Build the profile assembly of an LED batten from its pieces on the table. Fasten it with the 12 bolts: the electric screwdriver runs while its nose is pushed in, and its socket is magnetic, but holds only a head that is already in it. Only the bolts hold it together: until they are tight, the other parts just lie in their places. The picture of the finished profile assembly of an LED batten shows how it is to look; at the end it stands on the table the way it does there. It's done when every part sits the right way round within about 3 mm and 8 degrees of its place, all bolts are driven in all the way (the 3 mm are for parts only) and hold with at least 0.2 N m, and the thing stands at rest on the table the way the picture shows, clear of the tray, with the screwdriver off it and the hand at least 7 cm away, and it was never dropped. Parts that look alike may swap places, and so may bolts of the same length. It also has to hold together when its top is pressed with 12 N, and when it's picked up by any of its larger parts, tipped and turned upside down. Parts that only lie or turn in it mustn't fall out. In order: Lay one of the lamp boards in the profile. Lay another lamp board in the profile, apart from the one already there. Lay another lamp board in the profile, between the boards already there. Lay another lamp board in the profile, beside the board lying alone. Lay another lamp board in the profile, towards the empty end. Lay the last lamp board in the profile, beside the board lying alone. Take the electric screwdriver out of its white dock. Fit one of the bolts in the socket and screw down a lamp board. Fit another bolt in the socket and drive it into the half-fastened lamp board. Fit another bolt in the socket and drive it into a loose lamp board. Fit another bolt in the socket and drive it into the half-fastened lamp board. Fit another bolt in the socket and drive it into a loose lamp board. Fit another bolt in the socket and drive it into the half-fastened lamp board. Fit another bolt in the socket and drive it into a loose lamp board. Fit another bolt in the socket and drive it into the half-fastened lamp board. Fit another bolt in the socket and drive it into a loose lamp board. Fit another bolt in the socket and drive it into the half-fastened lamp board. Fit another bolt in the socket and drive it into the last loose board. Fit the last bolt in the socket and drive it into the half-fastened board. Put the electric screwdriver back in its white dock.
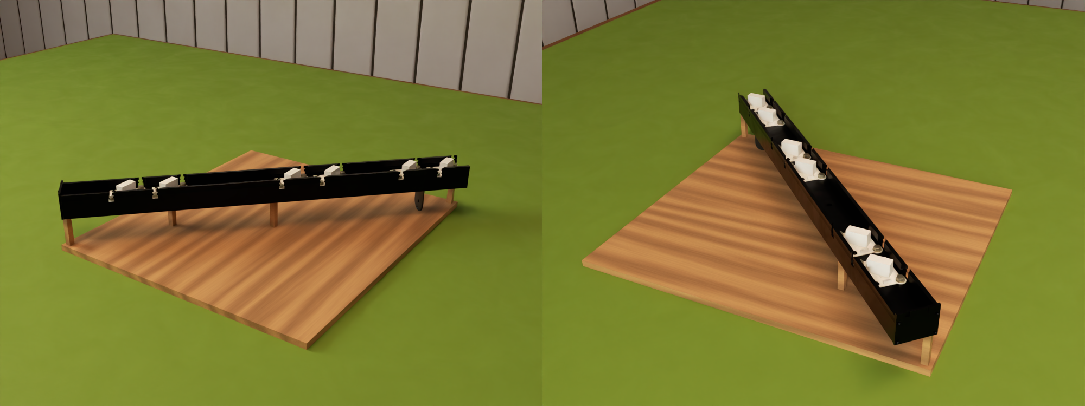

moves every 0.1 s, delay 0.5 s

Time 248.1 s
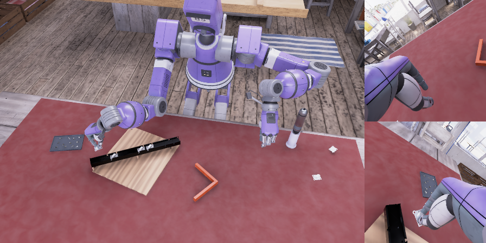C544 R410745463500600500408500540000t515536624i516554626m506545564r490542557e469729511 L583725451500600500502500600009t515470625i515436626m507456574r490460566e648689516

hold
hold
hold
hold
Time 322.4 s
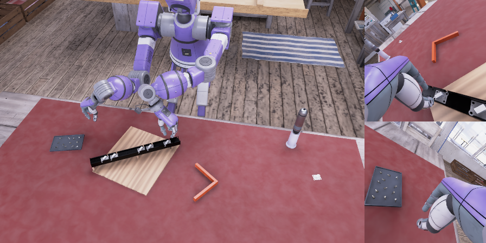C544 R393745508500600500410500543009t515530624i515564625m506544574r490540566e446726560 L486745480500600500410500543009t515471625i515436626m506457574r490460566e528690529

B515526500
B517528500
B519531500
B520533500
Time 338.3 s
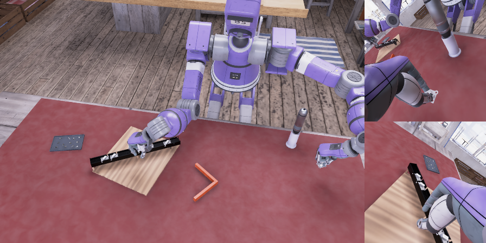C544 R455745451500600500410500543009t515530624i515564625m506544574r490540566e509727503 L647743440500600499589499455000t516463625i516445625m506455565r490458557e675687495

hold
hold
L500500500500500500500
hold
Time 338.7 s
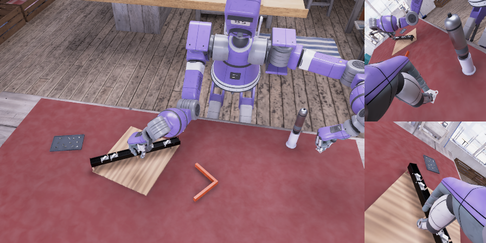C544 R455745451500600500410500543009t515530624i515564625m506544574r490540566e509727503 L643727448500600499597499477000t516463625i516445625m506455565r490458557e684682508

L500500500
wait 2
B499498500
B498495500
B497492500
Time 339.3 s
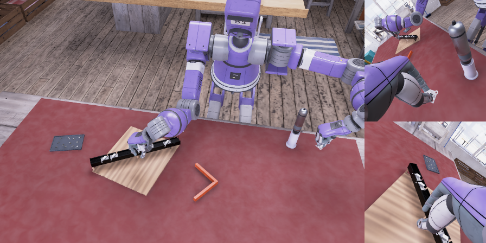C544 R455745451500600500410500543009t515530624i515564625m506544574r490540566e509727503 L643725449500600500598500481000t516463625i516445625m506455565r490458557e685682510

B497490500
B496487500
B494485500
B493482500
B493479500
Lt501492498 B492477499
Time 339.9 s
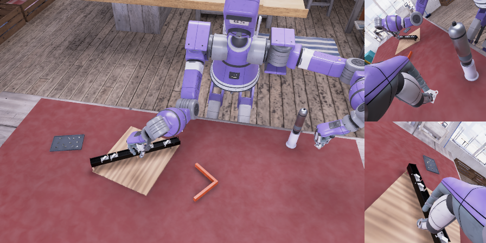C544 R453745452499600500410500543009t515530624i515564625m506544574r490540566e507727504 L641725450500600500598500481000t516463625i516445625m506455565r490458557e683682511

B491476499
B491474500
B490472500
Lt501492497 B489469500
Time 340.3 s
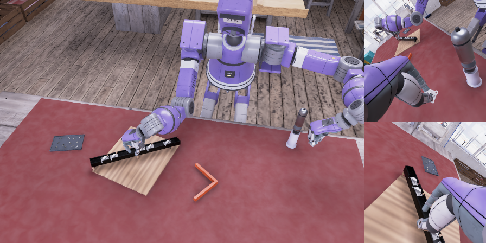C544 R448745456499600500410500543009t515530624i515564625m506544574r490540566e501727507 L635725453500600500598500481000t516463625i516445625m506455565r490458557e677682515

B489468500
B488467500
B487465499
B487464499
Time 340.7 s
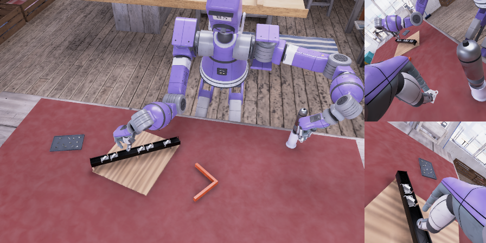C544 R437745462500600500410500543009t515530624i515564625m506544574r490540566e491727513 L625725459500600500598500481000t516463625i516444625m506455565r490458557e668682520

B487463500
B487462500
B487462499
B486462499
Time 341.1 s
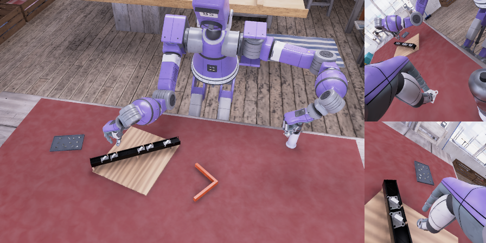C544 R425745470500600500410500543009t515530624i515564625m506544574r490540566e478727521 L612725467500600500598500481000t516463624i516444625m506455565r490458557e655682528

B486461500
B486461500
B486461500
B486461499
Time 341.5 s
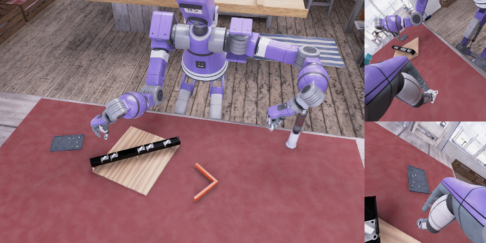C544 R409745479500600500410500544009t515530624i515564625m506544574r490540566e463727530 L597725476500600500598500480000t516463624i516444625m506455565r490458557e640682537

B487462499
B487463500
B487463500
B487464500
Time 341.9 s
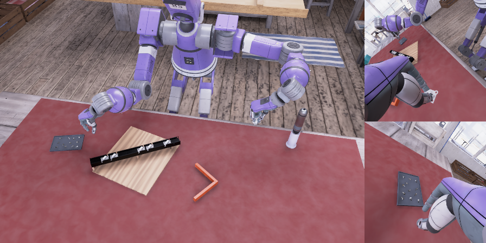C544 R394745489500600500410500544009t515530624i515564625m506544574r490540566e448727540 L581725485500600500598500480000t516463624i516444625m506455565r490458557e624682546

B487465499
B488467499
B489469500
B490471500
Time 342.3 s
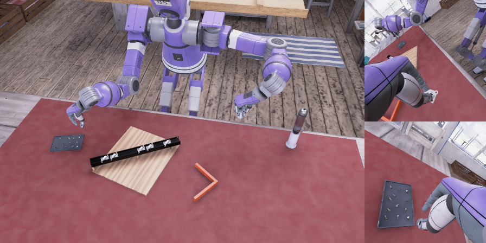C544 R378745498500600500410500544009t515530624i515564625m506544574r490540566e432727549 L566725495500600500598500480000t516463624i516444625m506455565r490458557e608682556

B490473500
B491475500
B492477500
B493479500
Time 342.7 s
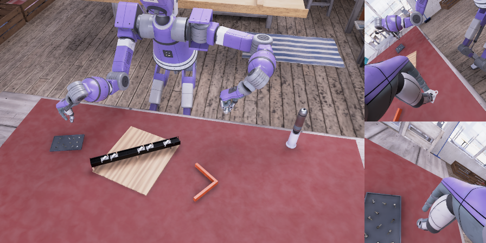C544 R364745507500600500410500544009t515530624i515564625m506544574r490540566e418727558 L551725503500600500598500480000t516463624i516444625m506455565r490458557e594682564

B493481499
B494483499
B495486500
B496489500
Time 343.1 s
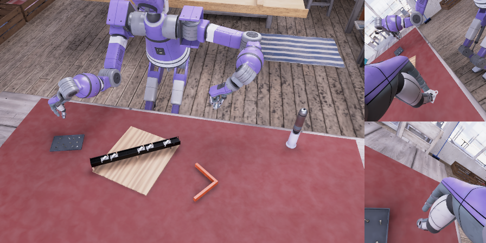C544 R353745514500600500410500544009t515530624i515564625m506544574r490540566e407727565 L540725510500600500598500480000t516463624i516444625m506455565r490458557e583682571

B497491500
B498494500
B499497500
hold
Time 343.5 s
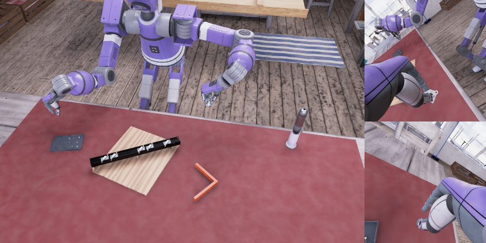C544 R345745519500600500410500544009t515530624i515564625m506544574r490540566e399727570 L532725515500600500598500480000t516463624i516444625m506455565r490458557e575682575

hold
hold
hold
Lt501493498
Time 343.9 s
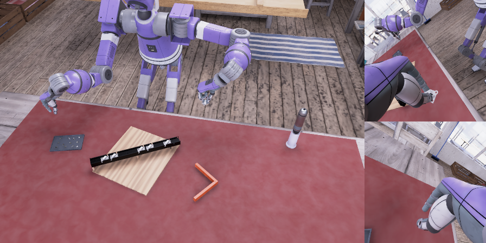C544 R341745521500600500410500544009t515530624i515564625m506544574r490540566e395727572 L529725517500600500598500480000t516463624i516444625m506455565r490458557e572682578

hold
hold
hold
hold
hold
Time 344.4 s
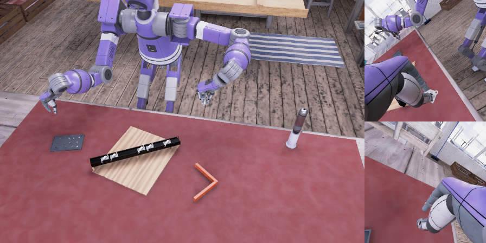C544 R341745521500600500410500544009t515530624i515564625m506544574r490540566e395727572 L529725517500600500598500480000t516463624i516444625m506455565r490458557e572682578

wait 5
L500500500500499500500
L498501498500495500500
L496502496500490500500
L493504493500483500500
L491506490500477500500
L489506490500475500500
L489506489500473500500
L489507489499472500500
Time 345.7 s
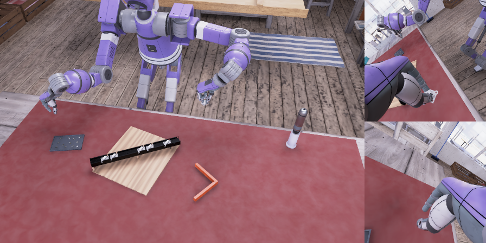C544 R341745521500600500410500544009t515530624i515564625m506544574r490540566e395727572 L528726516500600500599500485000t516463624i516445625m506455565r490458557e572682578

L489507489499472500500
L489506488499472500500
L489506488499472501500
L489507489500472501500
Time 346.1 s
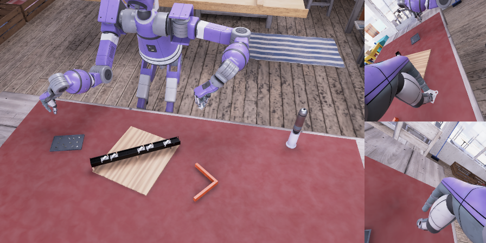C544 R341745521500600500410500544009t515530624i515564625m506544574r490540566e395727572 L524728512500600500598500520000t516463624i516445625m506455565r490458557e573682581

L489507489500472500500
L489507488500472500500
L489507488499472500500
L489507489499472500500e492501484
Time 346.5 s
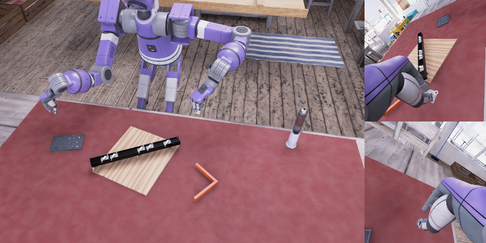C544 R341745521500600500410500544009t515530624i515564625m506544574r490540566e395727572 L519731507500600500581500559000t516463624i516445625m506455565r490458557e574682584

L488507489500472500500
L488506488500472500500
L489507488500472500500
L489507488500472500500
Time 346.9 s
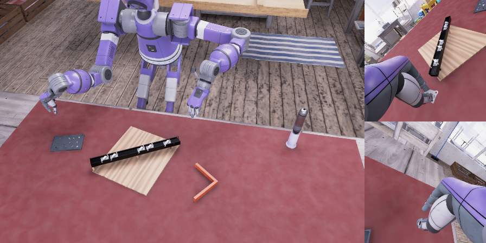C544 R341745521499600500410500544009t515530624i515564625m506544574r490540566e395727572 L514734502500600500549500587000t516463624i516445625m506455565r490458557e573683582

L488507488500472499500e477504470
L488506488500472499500
L489506489500472500500
L489507489500472500500
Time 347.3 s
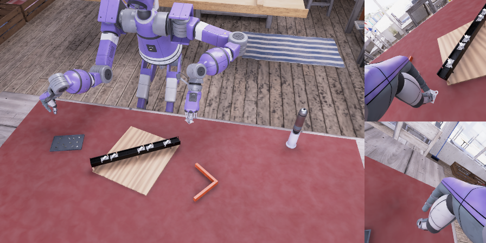C544 R341745521499600500410500544009t515530624i515564625m506544574r490540566e395727572 L509737497500600500510500600000t516463624i516445625m506455565r490458557e569684573

L489507489500473499500
L488507489500472499500e466505475
L488507488500472500500
L490506489500474500500
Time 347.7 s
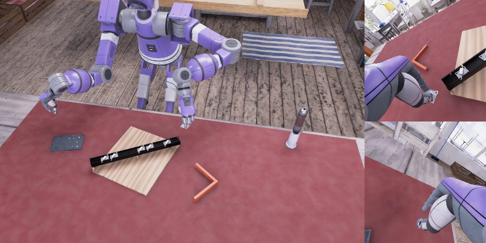C544 R341745521499600500410500544009t515530624i515564625m506544574r490540566e395727572 L504740491500600500467500594000t516463624i516445625m506455565r490458557e559687561

L491506491500476500500
L493504493500483499500
L495503496500490499500
L498501498499495500500
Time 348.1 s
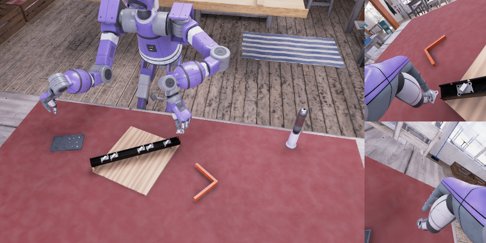C544 R341745521499600500410500544009t515530624i515564625m506544574r490540566e395727572 L499743486500600500431500572000t516463624i516445625m506455565r490458557e545690550

hold
L500500500
hold
hold
